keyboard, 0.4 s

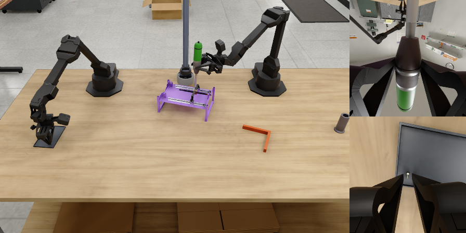R -576 936 986, 0 100 -2, -12 2 99, 15. L 92 695 1243, -89 -13 -44, 45 0 -90, 36. Camera 956, -1 63 78, 100 1 0

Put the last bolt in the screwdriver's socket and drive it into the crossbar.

R> d2 r8 w1 i1 x4 L> x10
